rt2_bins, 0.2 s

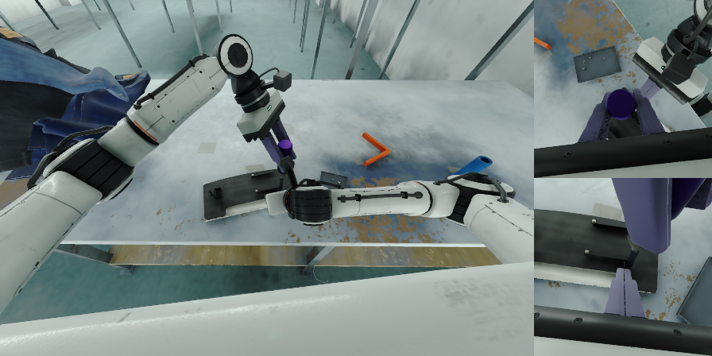R 427 -81 34, 57 8 -82, 14 -99 0, 0. L 450 -96 170, -25 -43 -87, -87 50 0, 37. Base. Head -6 54. Camera 143 -8 528, 58 -6 -81, -10 -99 0

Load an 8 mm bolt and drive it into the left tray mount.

0 128 128 128 128 128 128 255 128 128 122 128 128 128 253 128 128 128 128 128
